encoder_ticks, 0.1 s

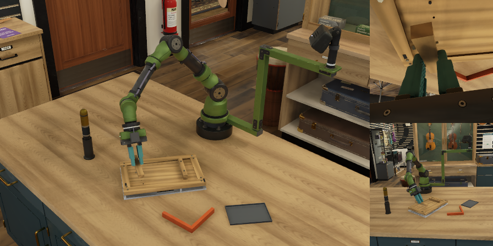R joints 28 37 29 97 5 46 -95, 494 46 89, 22 45 -86, -90 43 -1, 20. Camera 1329 1145 1051, -61 -61 -50, -71 70 0
2369,2469,2379,3150,2108,2577,968,20

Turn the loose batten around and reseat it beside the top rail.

2310,2447,2344,3112,2004,2676,971,0
